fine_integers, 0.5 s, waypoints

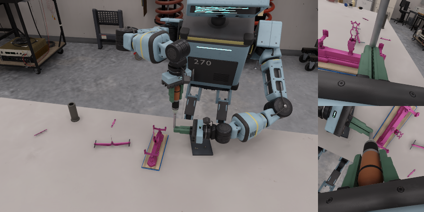R 520 -117 285, 0 0 -100, 74 -67 0, 30. L 519 -107 111, 8 -100 -5, -100 -8 1, 2. Base. Camera 1338 32 861, -77 -21 -60, -26 97 0
51965,-11660,28524,-28691,-12758,14,3004,51860,-10683,11056,13082,-11965,12382,175,0,0,0

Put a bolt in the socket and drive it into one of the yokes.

52000,-11668,28316,-28735,-12741,-57,17,51845,-10747,11275,12677,-11530,12753,0,4,14,-2
